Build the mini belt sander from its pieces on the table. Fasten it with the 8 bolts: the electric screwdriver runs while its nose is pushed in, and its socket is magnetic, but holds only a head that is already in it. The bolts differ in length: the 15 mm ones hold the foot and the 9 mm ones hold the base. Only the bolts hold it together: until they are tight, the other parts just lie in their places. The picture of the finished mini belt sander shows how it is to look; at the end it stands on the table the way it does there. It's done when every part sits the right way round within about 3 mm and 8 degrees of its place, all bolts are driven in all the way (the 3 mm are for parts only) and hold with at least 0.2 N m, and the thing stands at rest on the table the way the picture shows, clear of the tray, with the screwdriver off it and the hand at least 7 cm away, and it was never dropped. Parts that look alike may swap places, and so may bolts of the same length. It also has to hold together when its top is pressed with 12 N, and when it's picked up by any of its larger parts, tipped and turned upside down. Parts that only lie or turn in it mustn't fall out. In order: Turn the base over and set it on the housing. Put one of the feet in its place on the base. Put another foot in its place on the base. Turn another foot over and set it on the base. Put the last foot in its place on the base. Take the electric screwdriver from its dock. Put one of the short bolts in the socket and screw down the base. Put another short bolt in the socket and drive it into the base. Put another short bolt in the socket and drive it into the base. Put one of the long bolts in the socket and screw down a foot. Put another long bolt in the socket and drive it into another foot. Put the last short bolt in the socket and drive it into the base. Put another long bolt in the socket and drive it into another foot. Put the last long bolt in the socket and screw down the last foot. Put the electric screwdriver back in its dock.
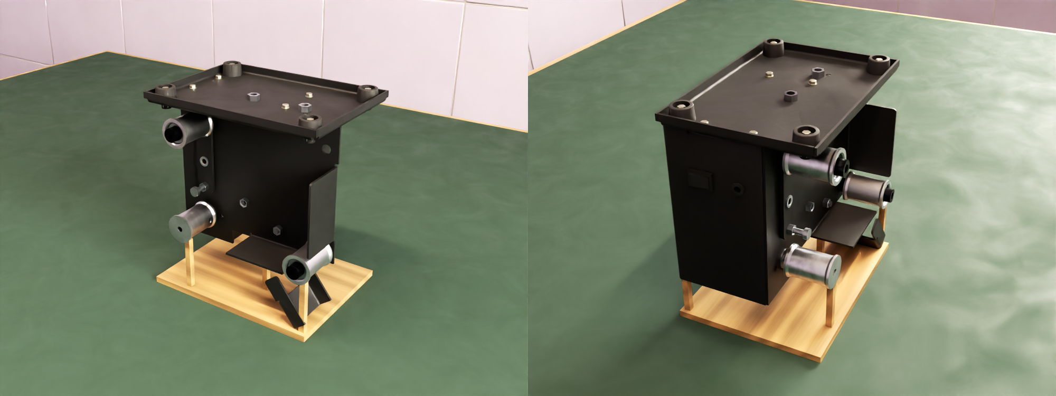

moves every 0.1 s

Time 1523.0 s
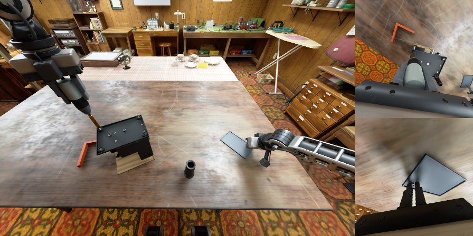C546 R594639332504591542400500509009e622557251 L424556322500600500590500543037e381514266 E500546

hold
hold
L500499500
hold
hold
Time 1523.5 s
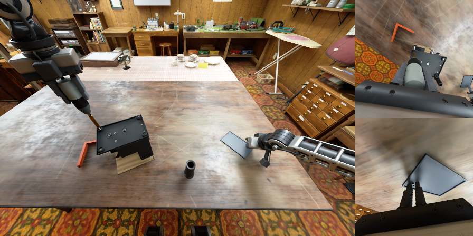C546 R594639332504591542400500509009e622557251 L424556322500600500590500543037e381514266 E500546

hold
hold
hold
hold
hold
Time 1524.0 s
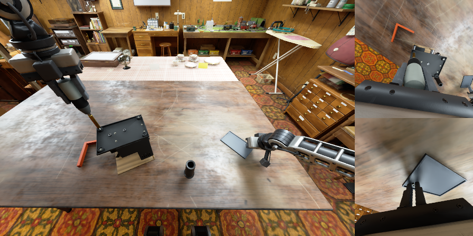C546 R594639332504591542400500509009e622557251 L424556322500600500590500543037e381514266 E500546

hold
hold
hold
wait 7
R501501500500500500497
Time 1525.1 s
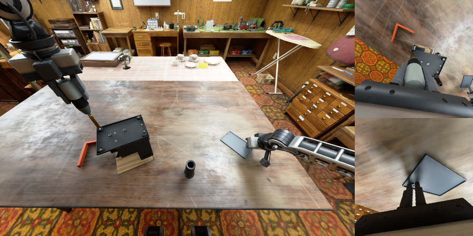C546 R594639332504591542400500509009e622557251 L424556322500600500590500543037e381514266 E500546

hold
R500501500
hold
hold
hold
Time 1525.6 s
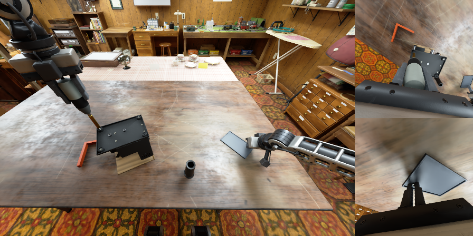C546 R594639332504591542400500509007e622557251 L424556322500600500590500543037e381514266 E500546

hold
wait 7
R499500500
R498499499
R496499498
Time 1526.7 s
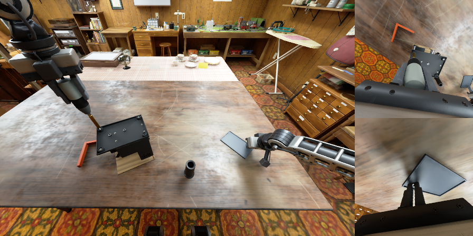C546 R594639332504591542400500509007e622557251 L424556322500600500590500543037e380514266 E500546

R496500497
R495500497
R494500497
R494500497
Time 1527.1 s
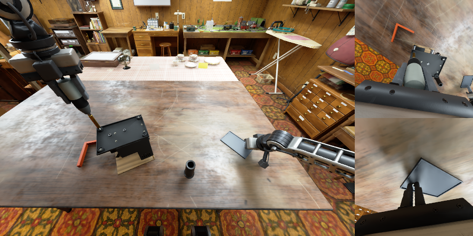C546 R592638331504591542400500509007e622557251 L424556322500600500590500543037e380514266 E500546

R496500497
R497500498
R499500499500500500505
hold
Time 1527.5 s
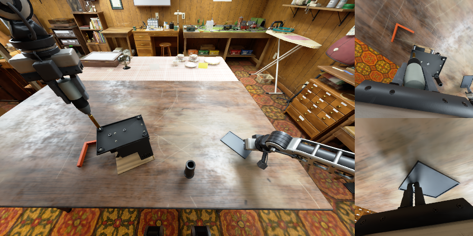C546 R590638330504591542400500509010e622557251 L424556322500600500590500543037e381514266 E500546

hold
hold
hold
hold
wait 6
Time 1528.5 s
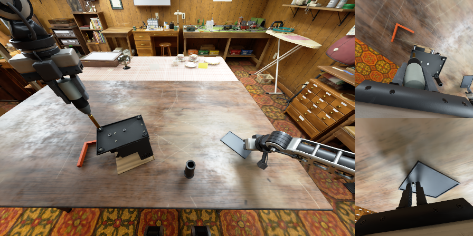C546 R590639330504591542400500509012e622557251 L424556322500600500590500543037e381514266 E500546

hold
hold
hold
hold
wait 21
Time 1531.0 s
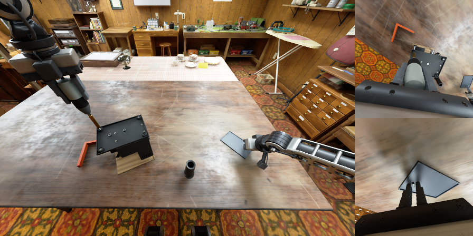C546 R590639330504591542400500509012e622557251 L424556322500600500590500543037e381514266 E500546

hold
hold
R500496500 L500500500
R500491500499500500500 L500501500e500497499
R501487502490501500500 L500502500
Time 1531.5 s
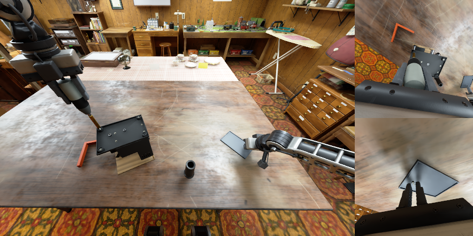C546 R590637330504591542400500509012e623557251 L424556322500600500590500543037e380514266 E500546

R502486504479502500500 L500501500
R501486507473501502500
R499487507473499504500 L500500500
R498494504481498504500
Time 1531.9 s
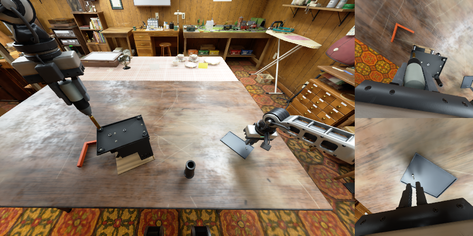C546 R591632332503599513401501511012e617558263 L424557322500600500590500543037e380514265 E500546

R499505501492499502500
R501508500498500500500 L500499500
R501505499 L500499501
hold
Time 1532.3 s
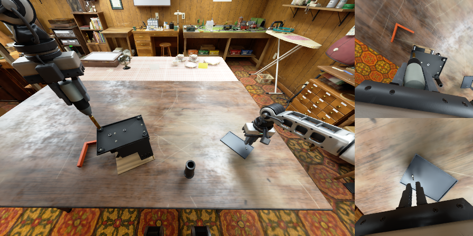C546 R590633332500600500400500509012e614560266 L423557322500600500590500543037e380514266 E500546

L499499500
L499499499
L500499498
L501500498
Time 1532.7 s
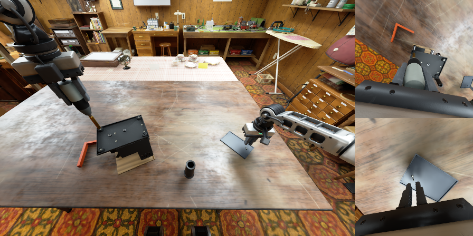C546 R590633332500600500400500509012e615560266 L423557322500600500590500543037e380514265 E500546

L502500498
L502500499
L502500501
hold
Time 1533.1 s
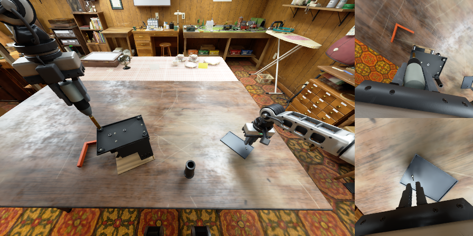C546 R590633332500600500400500509012e615560266 L424557322499600500590500543037e380514266 E500546

L500500501
hold
L499501499
L500502499
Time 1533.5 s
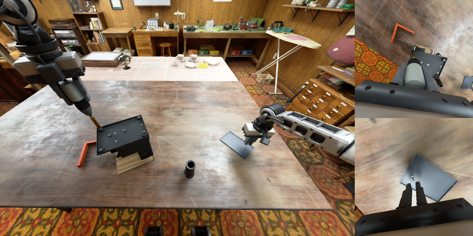C546 R590633332500600500400500509012e614560266 L424557322499600500590501543037e380514266 E500546

L500504500
L500505500
L500506500
L500507500
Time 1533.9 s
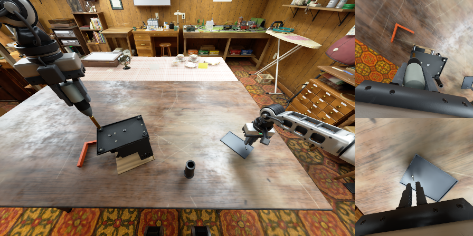C546 R590633332500600500400500509012e614560266 L424558322500600500590500543037e380514266 E500546

L500507500
L500507500
hold
hold
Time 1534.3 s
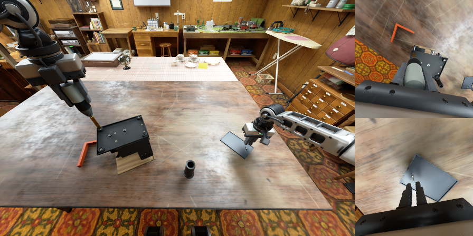C546 R590633332500600501400500509012e614560267 L423559322499600500590500543037e380515266 E500546

hold
hold
hold
hold
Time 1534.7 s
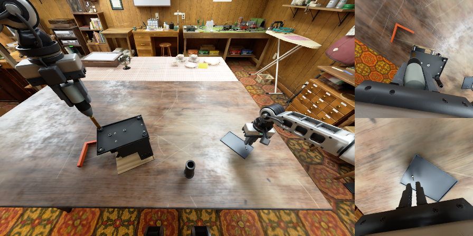C546 R590633332500600500400500509012e614560267 L424559322499600500590500543037e380515266 E500546

hold
L500507500
hold
hold
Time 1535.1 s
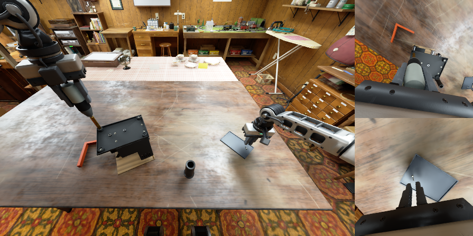C546 R590633332500600501400500509012e614560267 L424559322499600500590501543037e380515266 E500546

hold
hold
hold
hold
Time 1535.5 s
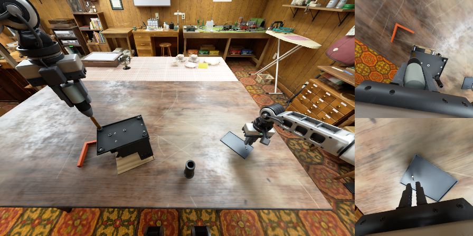C546 R590633332500600501400500509012e614560267 L424559322499600500590501543037e380515266 E500546

hold
hold
hold
hold
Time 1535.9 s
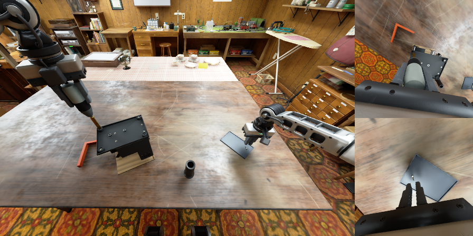C546 R590633332500600501400500509012e614560267 L424559322499600500590501543037e380515266 E500546

hold
hold
hold
hold
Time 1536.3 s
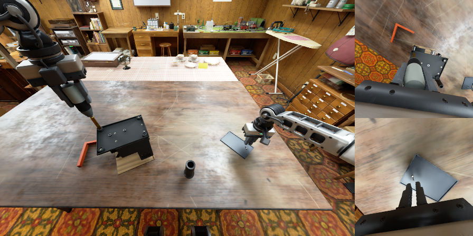C546 R590633332500600501400500509012e614560267 L424559322499600500590501543037e380515266 E500546

hold
hold
hold
hold
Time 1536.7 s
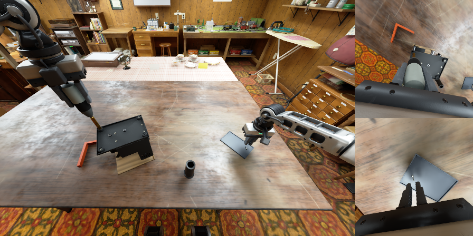C546 R590633332500600500400500509012e614560266 L424559322499600500590500543037e380515266 E500546

L500505500
hold
hold
hold
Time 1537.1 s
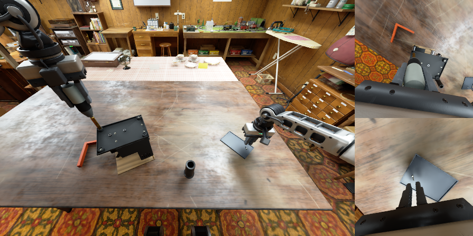C546 R590633332500600500400500509012e614560266 L424559322499600500590500543037e380515266 E500546

hold
hold
hold
hold
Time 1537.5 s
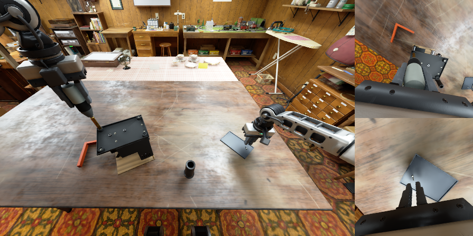C546 R590633332500600500400500509012e614560266 L424559322499600500590500543037e380515266 E500546

hold
hold
hold
hold
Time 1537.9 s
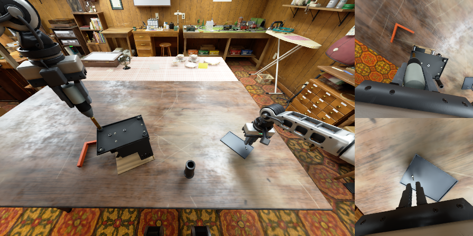C546 R590633332500600500400500509012e614560266 L424560322499600500590500543037e380515266 E500546

hold
hold
hold
hold
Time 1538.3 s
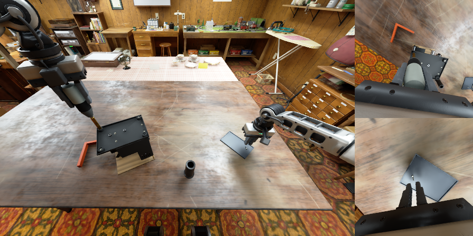C546 R590633332500600500400500509012e614560266 L424560322499600500590500543037e380515266 E500546

hold
hold
hold
hold
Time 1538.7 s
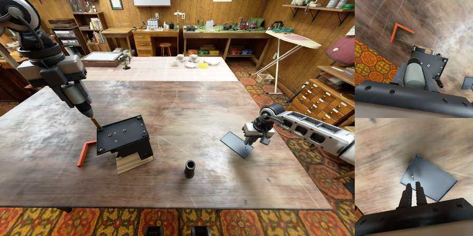C546 R590633332500600500400500509012e614560266 L424560322499600500590500543037e380515266 E500546

hold
hold
L500504500499501500500
hold
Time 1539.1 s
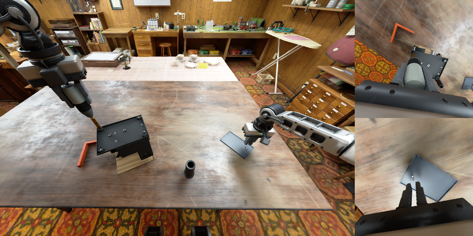C546 R590633332500600500400500509012e614560266 L424560322499600500590501543037e380515266 E500546

hold
hold
hold
hold
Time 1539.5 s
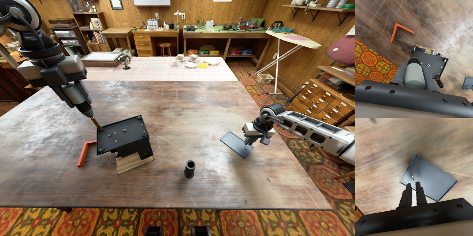C546 R590633332500600500400500509012e614560266 L424560322499600500590501543037e380515266 E500546

hold
hold
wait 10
R500502500
R500506499500501500500
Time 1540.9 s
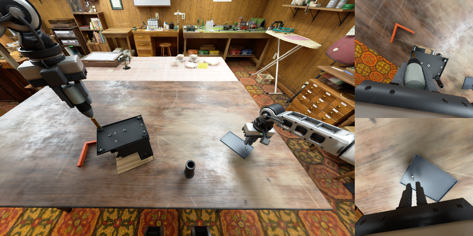C546 R590633332500600501400500509012e614560266 L424560322499600500590501543037e380515266 E500546

R499511498 L500505500
R499512498500501500500
R500511498500501500500
R501508499
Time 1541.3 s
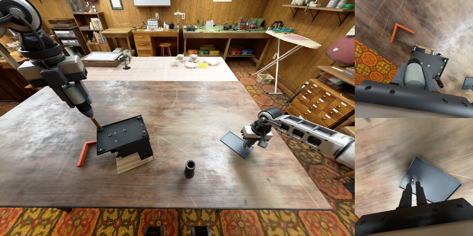C546 R590638331500600500401500511012e614561266 L424560322499600500590501543037e380515266 E500546

R500506500
R500505501
R500504501
hold
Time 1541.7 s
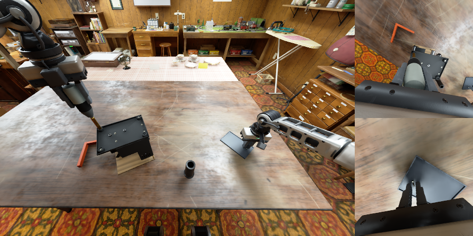C546 R590640331500600500401500511012e613562266 L424560322499600500590501543037e380515266 E500546

R499501500500500500489 L500505500
hold
hold
R500501501
hold
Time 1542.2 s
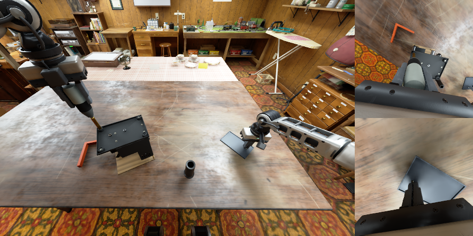C546 R590640331500600500401500511002e613562267 L424560322499600500591501543037e380515266 E500546

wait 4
L499506500
hold
hold
L500506500
hold
hold
hold
L500507500
hold
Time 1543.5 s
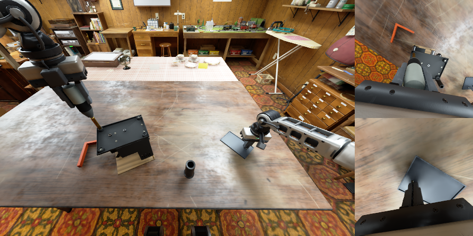C546 R590640332500600500401500511002e613562267 L424560322499600500591501543037e380515266 E500546

hold
hold
hold
hold
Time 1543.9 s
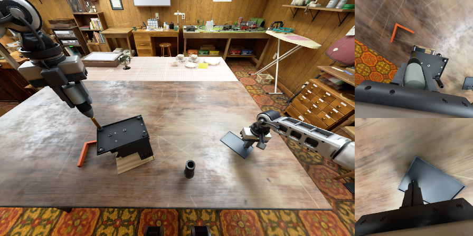C546 R590640332500600501401500511002e613562267 L424560322499600500590501543037e380515266 E500546

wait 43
R500499500
R500494500
R499486500500501501500 L499508500
R495475501498504504500
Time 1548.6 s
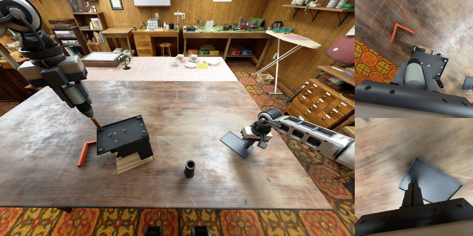C546 R590637331499600501401499511002e614561266 L424560322499600500591501542037e380515266 E500546

R487468500495508509500
R471468498492514515500
R456471497490519520500
R446474497488520523500
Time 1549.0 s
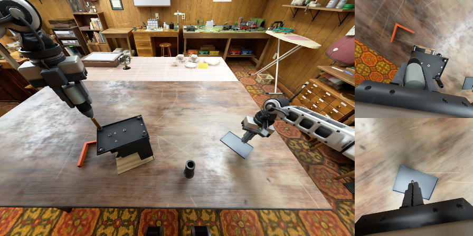C546 R581625331482598494405485528002e614559267 L424560322499600500591501542037e380515266 E500546

R443476497487520524500
R443477497486520524500 L500508500
R443476498485520524500
R444474499484519524500
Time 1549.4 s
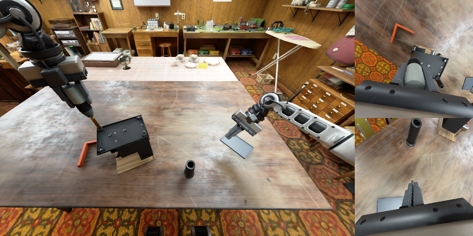C546 R554613329442581486432462563002e611563269 L424560322499600500590501543037e380515266 E500546

R444473499483519525500
R445472500481519525500
R447472501478519525500e490515499
R447472502476518524500
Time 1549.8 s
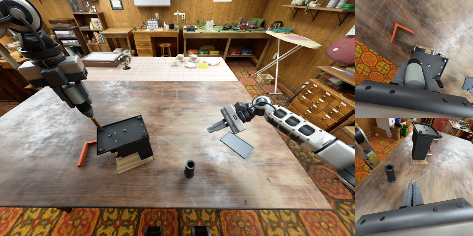C546 R530600328414549488468466588002e606569269 L424560322499600500590501543037e380515266 E500546

R448473502476517523500
R451476503477515521500
R457482503480512517500
R464489502486508511500
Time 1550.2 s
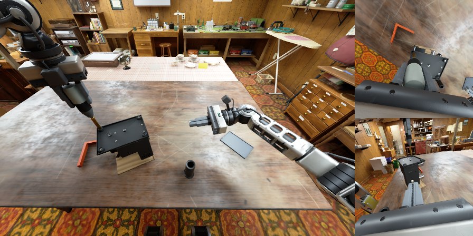C546 R512591329402521495493490599002e599578269 L424560322499600500591501543037e380515266 E500546

R472493501493505506500
R479496500497502502500
R485498500
R492499501
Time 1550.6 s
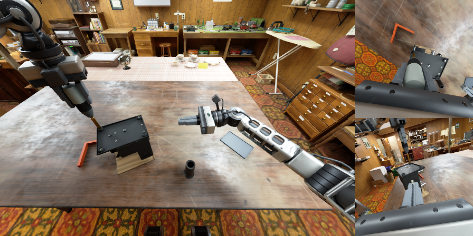C546 R500587329401512500500500600002e595580270 L424560322499600500591501543037e380515266 E500546

hold
hold
hold
hold
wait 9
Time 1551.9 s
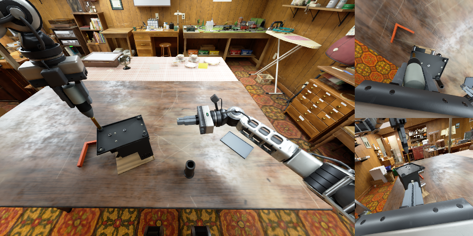C546 R499587329401513499499500600002e595580270 L424560322499600500591501543037e380515266 E500546

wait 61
L499504500
L499500500
L499494500
L500491500
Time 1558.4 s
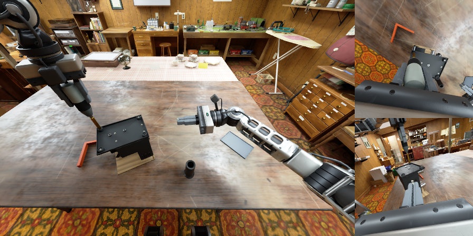C546 R499587329401513499499500600002e595580270 L424559322500600500591501542037e380515266 E500546

L500492499
L500494499
hold
hold
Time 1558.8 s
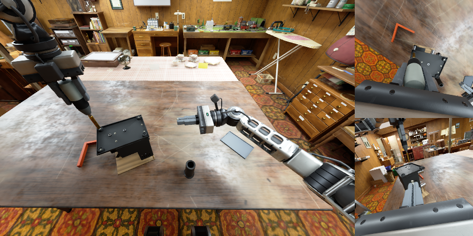C546 R499587329401513499499500600002e595580270 L423557322499600499591501542037e381514266 E500546

hold
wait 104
L500500500
L500501500
L500501500
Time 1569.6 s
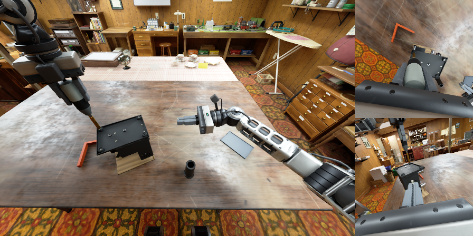C546 R499587329401513499499500600002e595580270 L423557322500600499591501542037e381514266 E500546

L500501500
hold
L501500500
L501500500
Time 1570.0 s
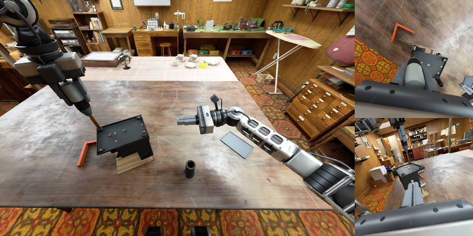C546 R499587329401513499499500600002e595580270 L424558322499600499590501543037e381515266 E500546

L501501500
hold
L500502500
hold
L500503500
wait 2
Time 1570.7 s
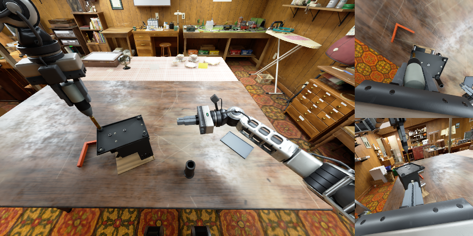C546 R499588329401513499499500600002e595580270 L424558322499600499591501542037e381515266 E500546

L500502500500500499500
hold
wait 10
L500503500
L500504499
